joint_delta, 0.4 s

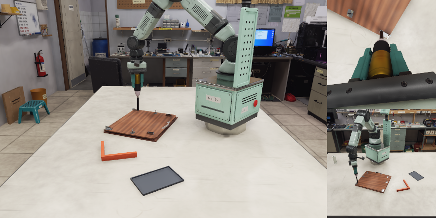R joints -31 43 -7 101 8 37 46, 448 189 164, 0 0 -100, 45 89 0, 34. Camera -596 1012 487, 67 -66 -33, -70 -72 1

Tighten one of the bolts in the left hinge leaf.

R500502500503500492500466
